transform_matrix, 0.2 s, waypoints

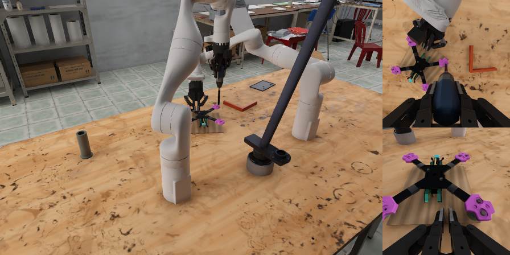R 487 -41 790, -65 41 -64, 54 84 0, 8. L 418 -127 984, -1 -1 -100, 8 -100 1, 34. Camera -542 664 1433, 72 -47 -52, -55 -84 0
right matrix: -0.539 0.536 -0.650 0.487 0.339 0.844 0.415 -0.041 0.771 0.003 -0.637 0.790; gripper: 0.008
left matrix: 0.997 0.083 -0.005 0.418 0.083 -0.997 -0.008 -0.127 -0.006 0.008 -1.000 0.984; gripper: 0.034

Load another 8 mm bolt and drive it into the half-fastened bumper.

right matrix: -0.541 0.537 -0.648 0.489 0.340 0.844 0.415 -0.043 0.769 0.004 -0.639 0.794; gripper: 0.009
left matrix: 0.996 0.083 -0.008 0.420 0.083 -0.997 -0.004 -0.127 -0.009 0.003 -1.000 0.999; gripper: 0.024
